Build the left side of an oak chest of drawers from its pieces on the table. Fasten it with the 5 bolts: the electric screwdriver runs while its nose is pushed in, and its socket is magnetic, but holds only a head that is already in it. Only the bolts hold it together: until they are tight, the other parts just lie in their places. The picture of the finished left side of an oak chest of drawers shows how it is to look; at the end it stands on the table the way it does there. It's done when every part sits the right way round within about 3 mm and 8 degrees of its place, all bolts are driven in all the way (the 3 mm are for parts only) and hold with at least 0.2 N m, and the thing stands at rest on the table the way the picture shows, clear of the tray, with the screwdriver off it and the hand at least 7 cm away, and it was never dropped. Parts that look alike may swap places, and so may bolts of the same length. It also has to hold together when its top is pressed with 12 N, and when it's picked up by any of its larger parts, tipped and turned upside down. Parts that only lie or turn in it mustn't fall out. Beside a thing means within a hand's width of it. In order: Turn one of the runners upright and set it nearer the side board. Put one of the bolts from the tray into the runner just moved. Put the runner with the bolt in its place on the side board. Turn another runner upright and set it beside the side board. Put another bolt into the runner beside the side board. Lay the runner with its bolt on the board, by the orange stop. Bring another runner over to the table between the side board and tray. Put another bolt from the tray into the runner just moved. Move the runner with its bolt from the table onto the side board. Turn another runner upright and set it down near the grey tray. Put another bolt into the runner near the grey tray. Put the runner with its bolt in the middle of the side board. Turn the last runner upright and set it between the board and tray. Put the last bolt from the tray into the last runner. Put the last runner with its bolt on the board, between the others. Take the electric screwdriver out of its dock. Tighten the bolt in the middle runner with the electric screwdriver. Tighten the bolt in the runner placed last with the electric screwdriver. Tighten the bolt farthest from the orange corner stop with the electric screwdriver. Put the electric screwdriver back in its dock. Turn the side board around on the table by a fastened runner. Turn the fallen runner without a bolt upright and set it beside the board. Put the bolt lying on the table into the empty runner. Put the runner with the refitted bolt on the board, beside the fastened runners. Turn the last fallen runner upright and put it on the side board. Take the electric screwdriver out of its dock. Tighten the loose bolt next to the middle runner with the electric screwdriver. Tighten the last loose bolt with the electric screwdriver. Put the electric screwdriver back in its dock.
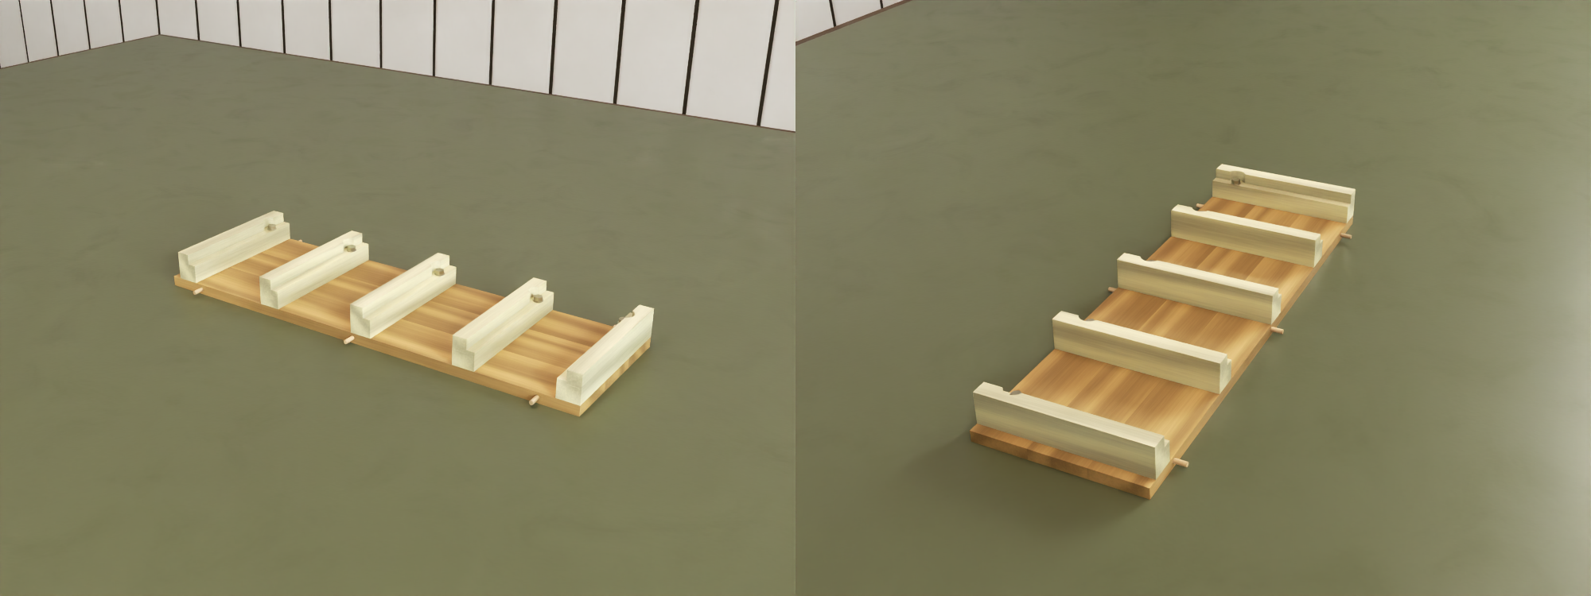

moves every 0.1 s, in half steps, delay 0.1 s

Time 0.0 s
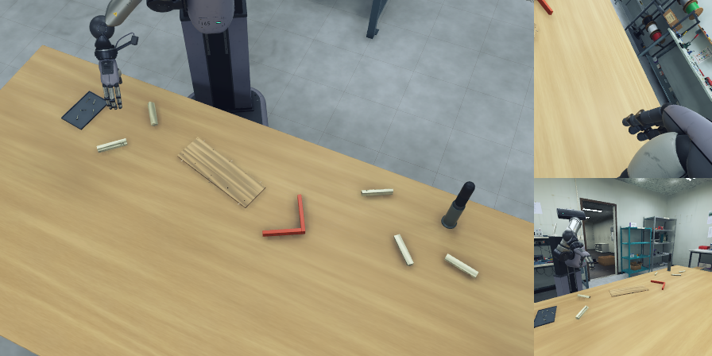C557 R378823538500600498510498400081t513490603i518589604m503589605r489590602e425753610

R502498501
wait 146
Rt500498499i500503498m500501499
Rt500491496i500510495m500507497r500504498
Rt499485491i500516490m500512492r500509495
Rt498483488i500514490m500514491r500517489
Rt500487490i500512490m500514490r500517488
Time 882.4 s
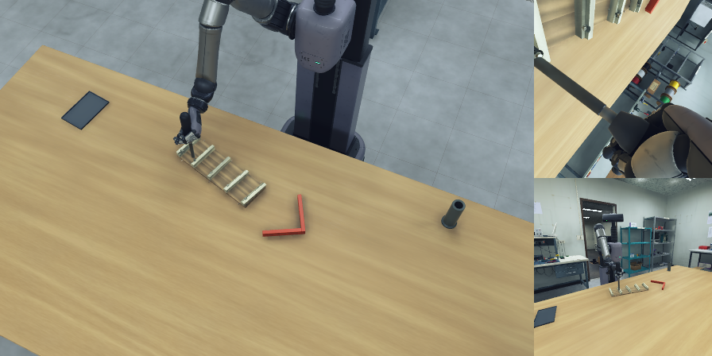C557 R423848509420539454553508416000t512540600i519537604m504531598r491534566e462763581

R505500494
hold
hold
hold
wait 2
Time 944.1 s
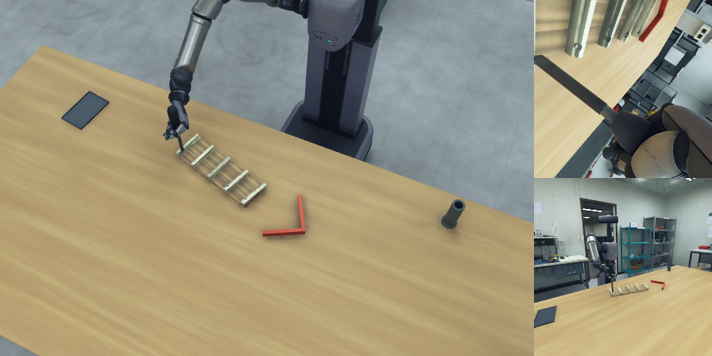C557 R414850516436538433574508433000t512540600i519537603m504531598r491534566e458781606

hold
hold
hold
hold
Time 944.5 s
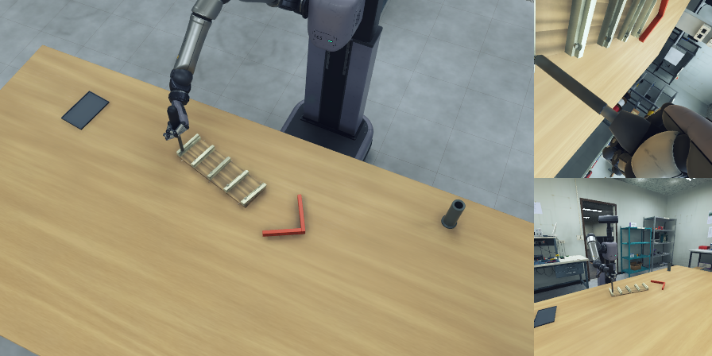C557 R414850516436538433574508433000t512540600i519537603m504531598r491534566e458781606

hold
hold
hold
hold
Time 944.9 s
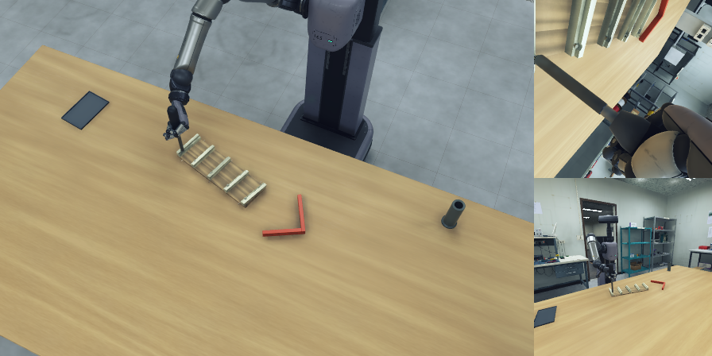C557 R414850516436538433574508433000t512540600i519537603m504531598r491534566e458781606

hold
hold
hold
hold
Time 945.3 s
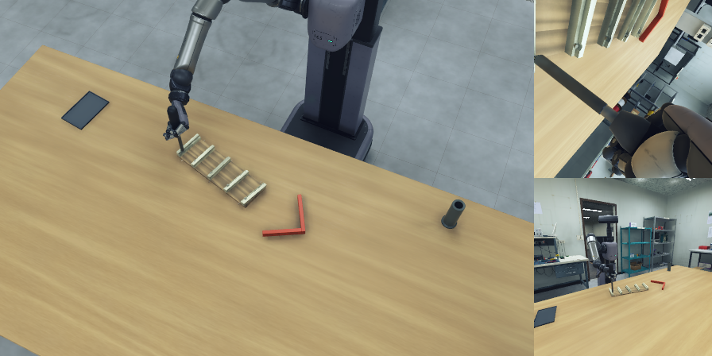C557 R414850516436538433574508433000t512540600i519537603m504531598r491534566e458781606

hold
hold
hold
hold
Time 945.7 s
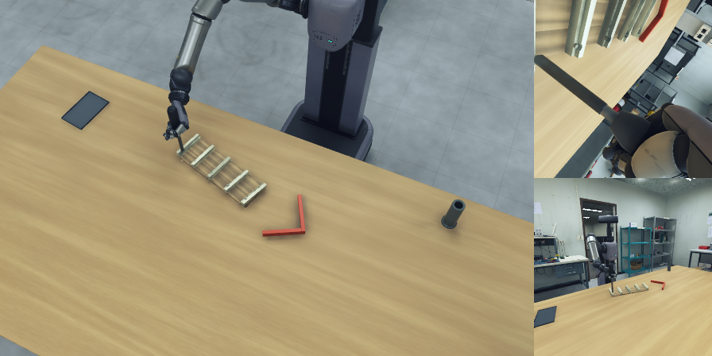C557 R414850516436538433574508433000t512540600i519537603m504531598r491534566e458781606

hold
hold
hold
hold
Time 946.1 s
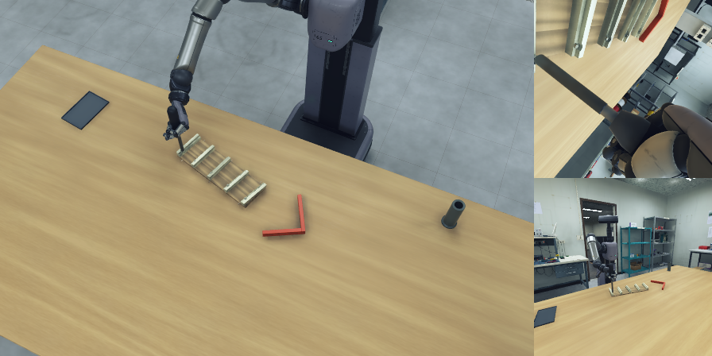C557 R414850516436538433574508433000t512540600i519537603m504531598r491534566e458781606

hold
hold
hold
R504496501500496500500
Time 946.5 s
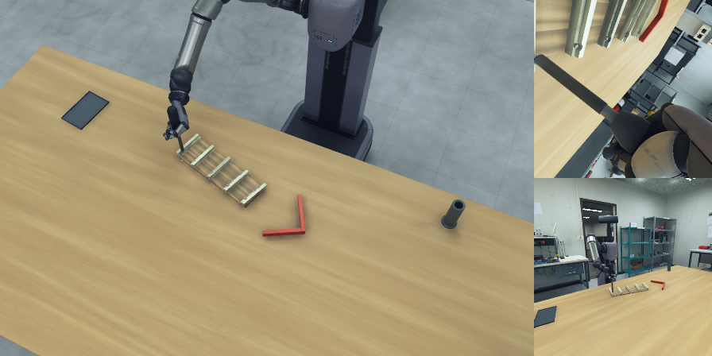C557 R414850516436538433574508433000t512540600i519537603m504531598r491534566e458781606

R506496499500490500500
R506496499500488500500
R503496500500486500500
R502496501500496500500
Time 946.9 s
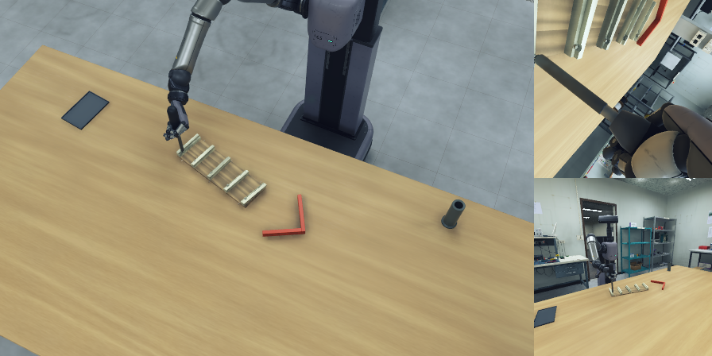C557 R414849516440537430578508437000t512540600i519537603m504531598r491534566e458782606

R498498503502512501500
R498498506502524501500
R498496506500530500500
R499496504501526498500
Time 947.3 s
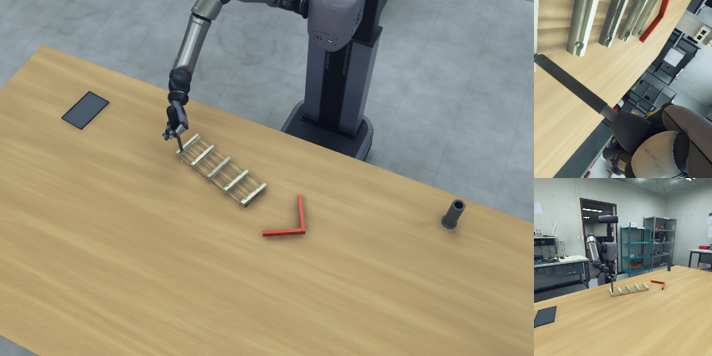C557 R413849516432537437570508429000t512540600i519537603m504531598r491534566e458781606

hold
R503498502
R503498502
hold
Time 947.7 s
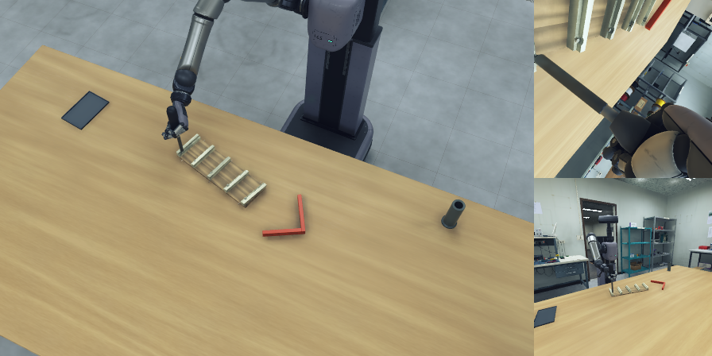C557 R413850517429538440567508426000t512540600i519537603m504531598r491534566e459780606

hold
hold
hold
hold
hold
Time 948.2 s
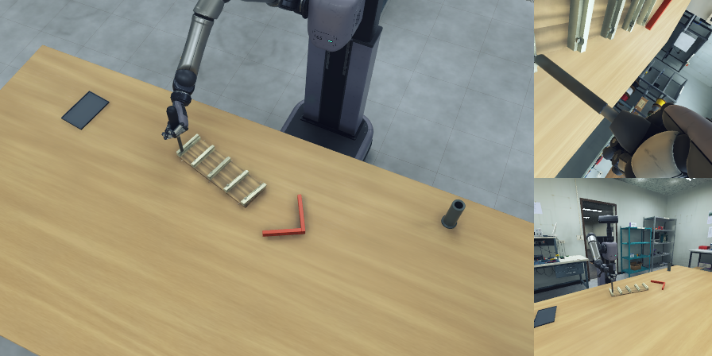C557 R413850517429538440567508426000t512540600i519537603m504531598r491534566e459780606

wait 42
R503498502
R503500502
R504502501
R503502500
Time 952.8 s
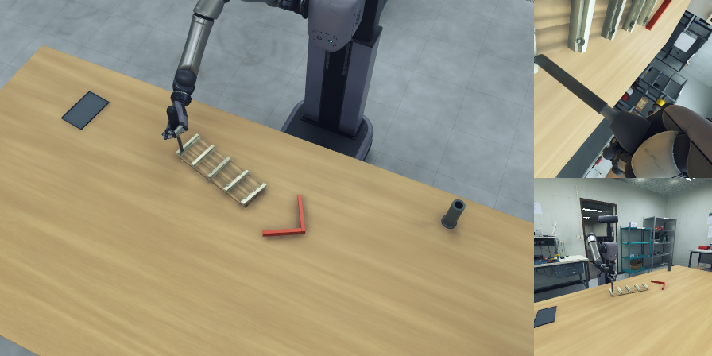C557 R413850517429538440567508426000t512540600i519537603m504531598r491534566e459780606

hold
hold
hold
hold
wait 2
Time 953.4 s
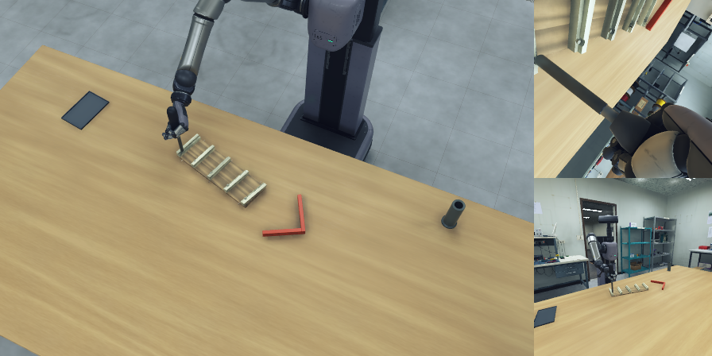C557 R413850517429538441567508426000t512540600i519537603m504531598r491534566e459780605

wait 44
R500502500
hold
R500506500
hold
R502506501
R502506501
hold
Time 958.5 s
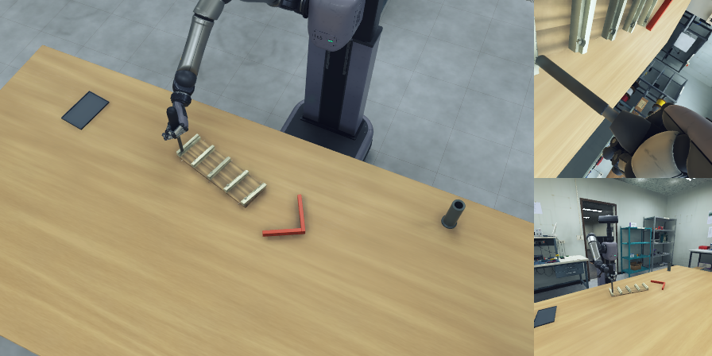C557 R413851517429538441567508426000t512540600i519537603m504531598r491534566e459781605

R500506500
R500506500
hold
R502508501
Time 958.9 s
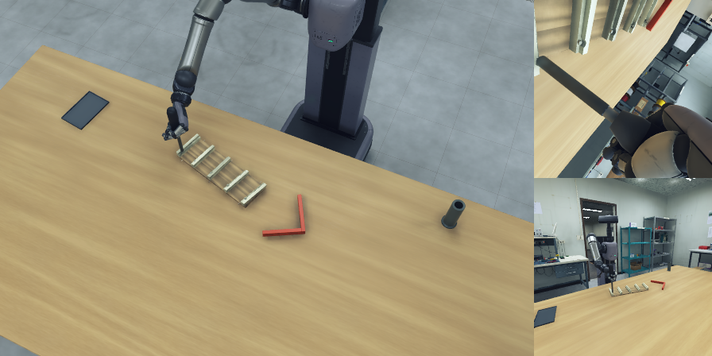C557 R413851517429538440567508426000t512540600i519537603m504531598r491534566e459781605

hold
hold
hold
hold
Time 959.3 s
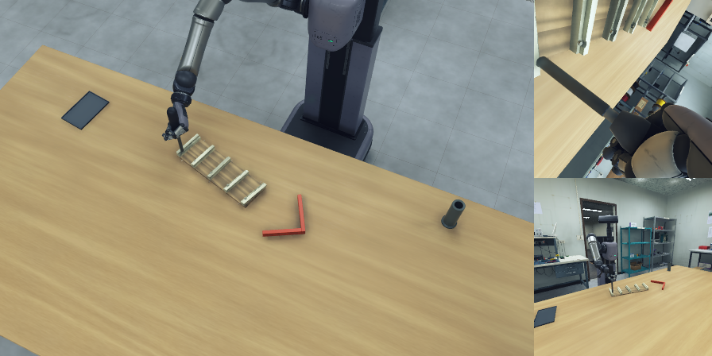C557 R413851517429538440567508426000t512540600i519537603m504531598r491534566e459781605

hold
hold
R502506501
hold
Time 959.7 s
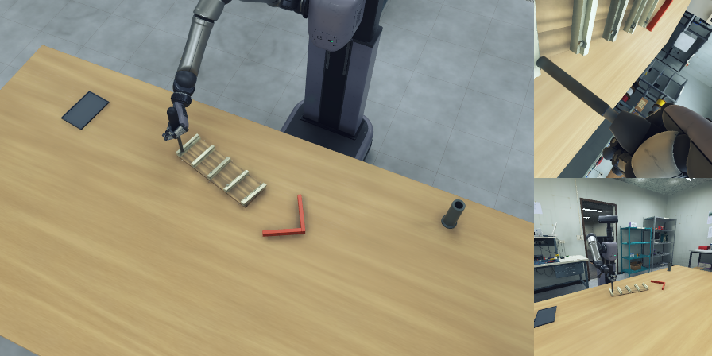C557 R413851517429538440567508426000t512540600i519537603m504531598r491534566e459781605

R502508501
hold
hold
hold
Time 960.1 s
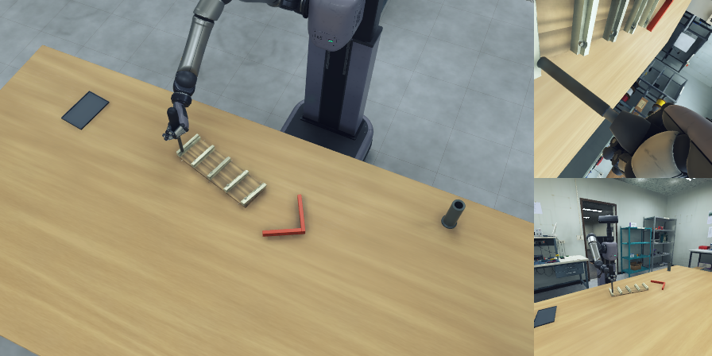C557 R413851517429538440567508426000t512540600i519537603m504531598r491534566e459781605

R500506500
hold
hold
R500508500
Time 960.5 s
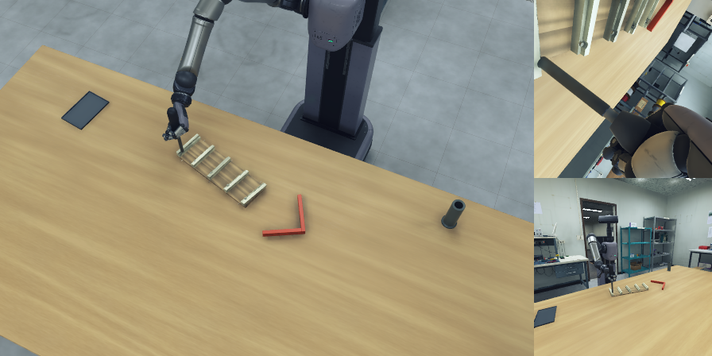C557 R413851517429538440567508426000t512540600i519537603m504531598r491534566e459781605

hold
hold
hold
hold
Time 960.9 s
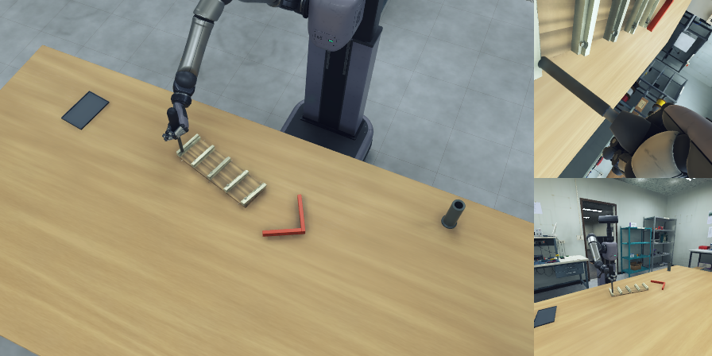C557 R413852517429538440567508426000t512540600i519537603m504531598r491534566e459782605

hold
hold
R502508501
hold
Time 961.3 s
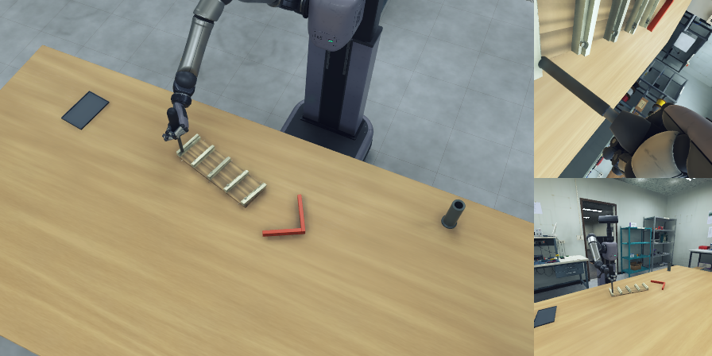C557 R413852517429538441567508426000t512540600i519537603m504531598r491534566e459782605

hold
hold
R500508500
hold
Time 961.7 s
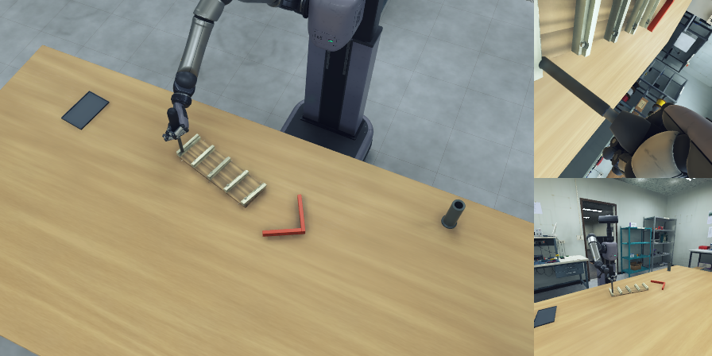C557 R413852517429538440567508426000t512540600i519537603m504531598r491534566e459782605

R500508500
R500510500
hold
R500510500
